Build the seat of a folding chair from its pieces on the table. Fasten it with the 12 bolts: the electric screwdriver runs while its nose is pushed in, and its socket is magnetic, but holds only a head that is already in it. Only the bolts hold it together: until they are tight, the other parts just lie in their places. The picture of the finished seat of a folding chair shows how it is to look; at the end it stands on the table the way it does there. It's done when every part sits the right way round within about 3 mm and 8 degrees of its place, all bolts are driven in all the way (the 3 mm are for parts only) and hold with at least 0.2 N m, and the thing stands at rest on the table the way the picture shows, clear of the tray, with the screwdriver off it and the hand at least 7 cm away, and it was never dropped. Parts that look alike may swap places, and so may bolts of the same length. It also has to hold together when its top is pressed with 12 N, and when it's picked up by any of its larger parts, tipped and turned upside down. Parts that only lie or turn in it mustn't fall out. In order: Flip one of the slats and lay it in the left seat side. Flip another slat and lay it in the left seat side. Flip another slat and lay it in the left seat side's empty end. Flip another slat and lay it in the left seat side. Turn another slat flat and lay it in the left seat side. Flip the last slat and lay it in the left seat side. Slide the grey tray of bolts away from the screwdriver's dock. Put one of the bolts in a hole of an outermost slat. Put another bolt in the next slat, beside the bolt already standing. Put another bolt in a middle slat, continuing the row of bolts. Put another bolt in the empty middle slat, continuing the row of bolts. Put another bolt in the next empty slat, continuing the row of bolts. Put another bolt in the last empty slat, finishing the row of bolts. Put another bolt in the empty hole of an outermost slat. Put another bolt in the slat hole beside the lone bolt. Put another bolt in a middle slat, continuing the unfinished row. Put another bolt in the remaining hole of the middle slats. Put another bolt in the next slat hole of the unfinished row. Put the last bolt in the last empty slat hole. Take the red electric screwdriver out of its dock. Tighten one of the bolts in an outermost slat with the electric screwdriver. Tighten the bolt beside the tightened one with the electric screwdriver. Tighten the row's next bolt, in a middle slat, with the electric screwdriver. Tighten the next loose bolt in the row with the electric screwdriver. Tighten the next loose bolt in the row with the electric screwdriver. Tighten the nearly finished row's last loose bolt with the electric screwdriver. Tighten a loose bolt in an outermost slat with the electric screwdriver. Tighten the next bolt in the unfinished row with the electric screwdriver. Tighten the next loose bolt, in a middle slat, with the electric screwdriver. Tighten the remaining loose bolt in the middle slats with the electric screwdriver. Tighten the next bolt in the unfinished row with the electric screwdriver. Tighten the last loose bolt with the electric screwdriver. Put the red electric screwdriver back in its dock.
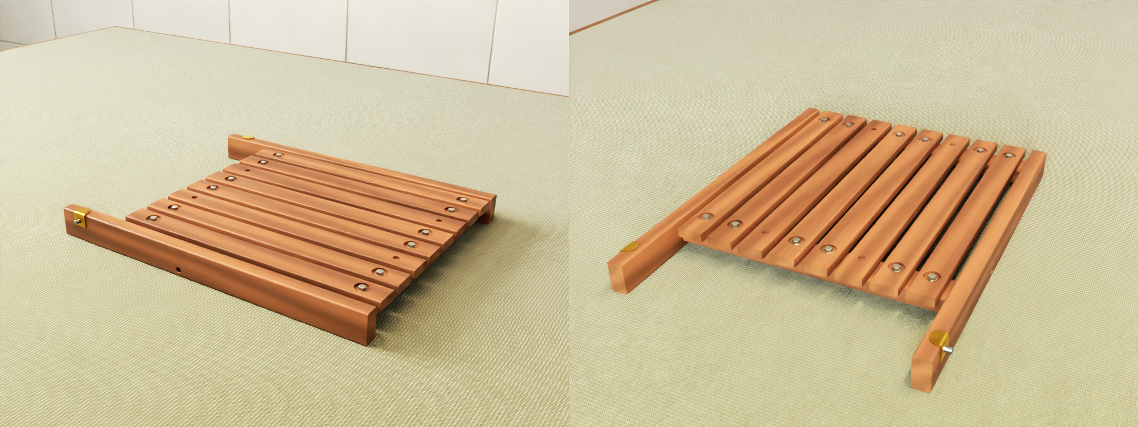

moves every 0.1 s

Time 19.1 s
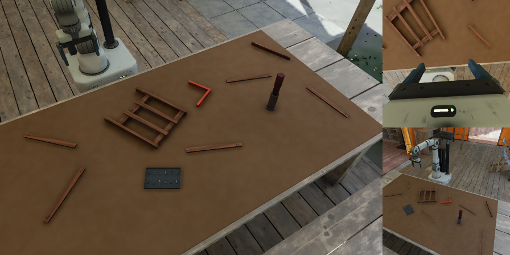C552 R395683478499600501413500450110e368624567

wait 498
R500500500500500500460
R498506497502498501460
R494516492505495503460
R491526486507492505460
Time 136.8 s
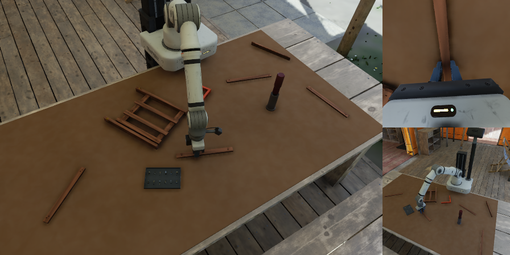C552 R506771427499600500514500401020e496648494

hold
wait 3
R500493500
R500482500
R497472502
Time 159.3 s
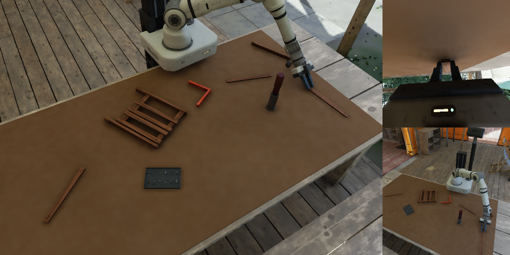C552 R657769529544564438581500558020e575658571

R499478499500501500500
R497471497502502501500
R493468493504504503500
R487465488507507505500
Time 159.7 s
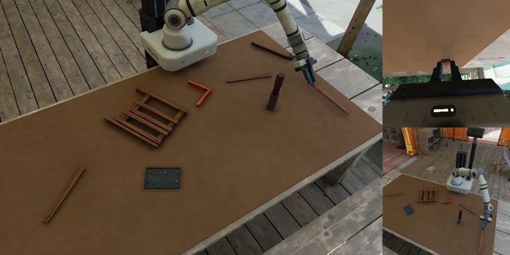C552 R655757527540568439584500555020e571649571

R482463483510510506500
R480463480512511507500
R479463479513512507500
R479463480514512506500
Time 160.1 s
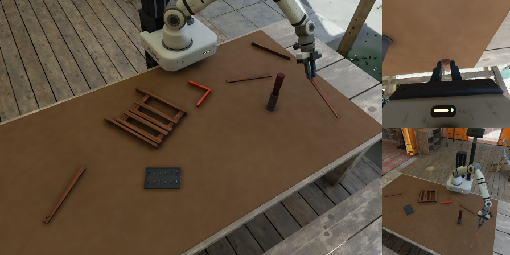C552 R648743519525580445591500542020e562637565

R478463480514512506500
R477465479514512505500
R477469480514512505500
R477472481515512504500
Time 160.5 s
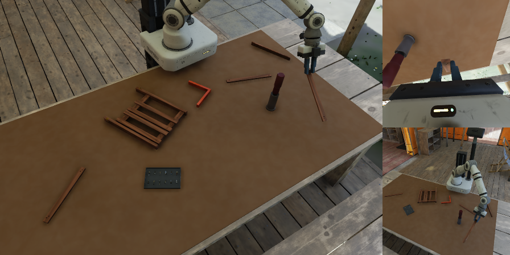C552 R637727510509592462597500524020e555630559

R478474481515511503500
R479475481514511503500
R479478481514512503500
R480480481515512502500
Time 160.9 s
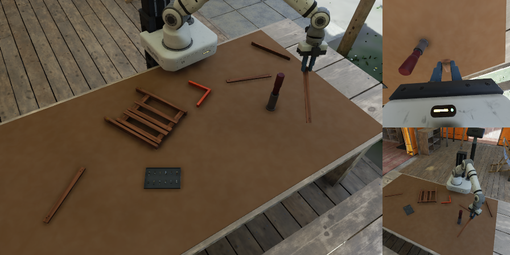C552 R628717502501598482600500507020e549627551

R479480480515512500500
R478482481515512500500
R478483482515512500500
R479485482514511499500
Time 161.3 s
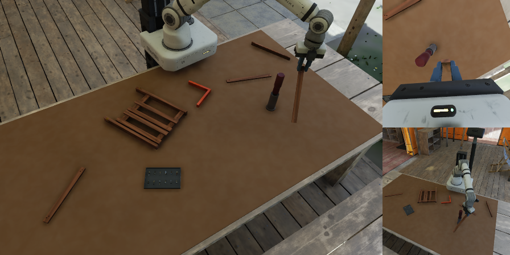C552 R619710494500600504599500489020e545627542

R479487482514511498500
R478489483514512497500
R478490483515512497500
R479491483515512497500
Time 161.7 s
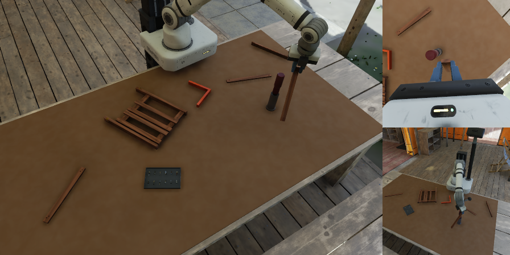C552 R610705487507597525596500473020e539628533

R480493482514511496500
R480494482513511495500
R479494482514512494500
R479496481514512494500
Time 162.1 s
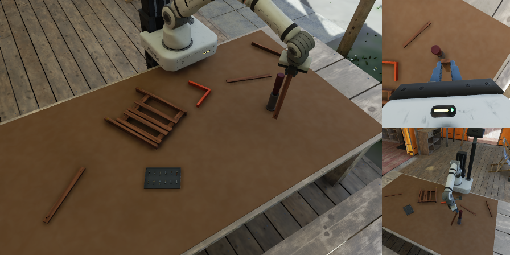C552 R603703480518590540591500459020e532629525

R479499480513511493500
R479502480512511493500
R478503481512512492500
R478505482512512492500
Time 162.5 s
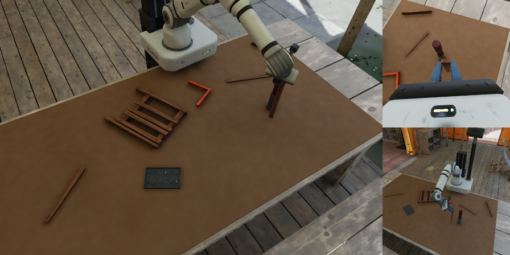C552 R593703471537577552581500442020e524632517

R479508482512512491500
R480510482512511490500
R479511481511511490500
R479512480510512490500
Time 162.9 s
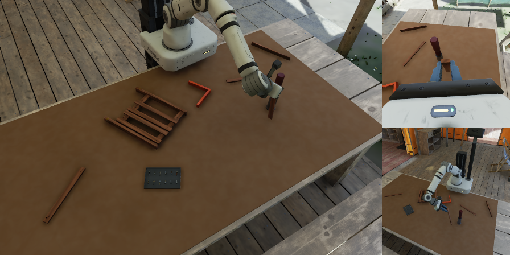C552 R584707463556561556570500429020e517635509

R479512481510512490500
R480512482509511490500
R483511484507509491500
R489513490504506494500
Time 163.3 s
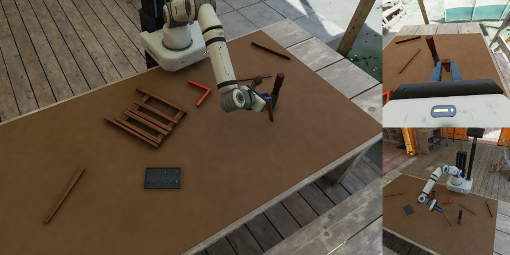C552 R577712456571547553560500420020e509640502

R494515495
R494516496499501502500
R490516492496500505500
R483517487493500510500
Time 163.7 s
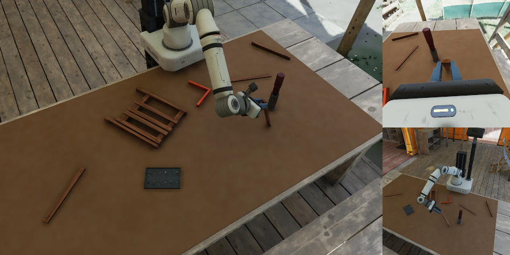C552 R573719452571549550558500419021e508643500

R477519484490500514500
R475523483489500516500
R476524483489500517500
R477526484488500517500
